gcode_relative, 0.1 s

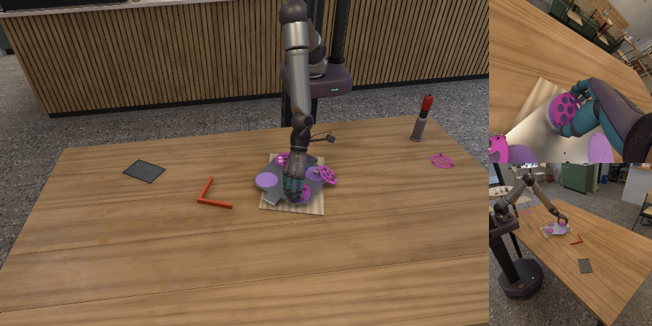R 598 -159 50, 3 3 -100, 92 -39 2, 74, tips 16 3 125, 21 91 125, 4 92 125, -12 88 122, -27 84 111. Base. Camera 1454 -401 877, -78 5 -62, 10 99 -4

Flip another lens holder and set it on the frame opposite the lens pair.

G91 G1 X0.3 Y0.5 Z4.0 A0.0 B0.0 C0.0 S58.8
